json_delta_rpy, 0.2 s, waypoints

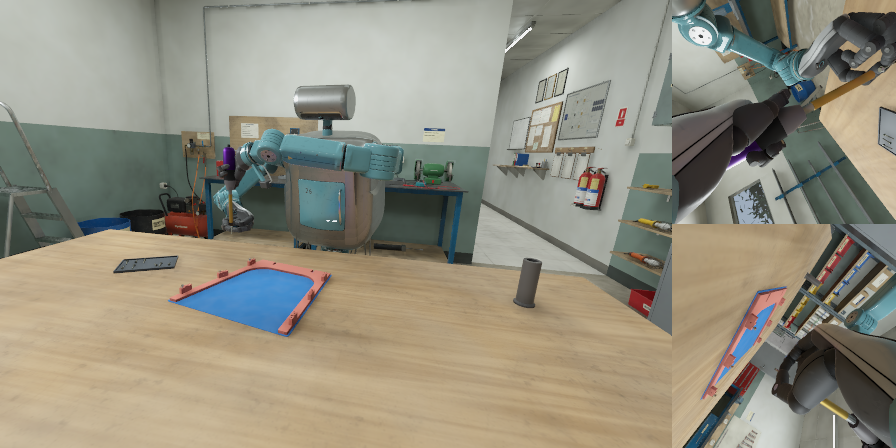R 516 -117 104, 95 25 -20, -26 97 -1, 0, tips 18 41 106, 19 53 108, 6 46 62. L 540 -162 263, 54 -76 -36, 82 56 4, 0, tips 66 -96 79, 21 -30 75, 5 -27 62. Base. Camera 1193 523 353, -89 -39 -24, -41 91 4

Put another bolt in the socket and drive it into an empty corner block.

{"right": {"position": {"x": -0.3, "y": 0.3, "z": 0.1}, "thumb": {"thumb_x": 0.7, "thumb_y": 4.3, "thumb_z": -2.8}, "index": {"index_x": 1.0, "index_y": -5.7, "index_z": -3.1}, "middle": {"middle_x": 0.0, "middle_y": 0.1, "middle_z": 0.0}}, "left": {"position": {"x": 1.0, "y": 2.0, "z": -1.1}, "rotation": {"roll": 0.2, "pitch": 0.2, "yaw": 0.0}, "thumb": {"thumb_x": -1.1, "thumb_y": 0.1, "thumb_z": 1.1}, "index": {"index_x": 0.5, "index_y": -0.1, "index_z": -8.0}, "middle": {"middle_x": 0.3, "middle_y": -5.0, "middle_z": -4.7}}}
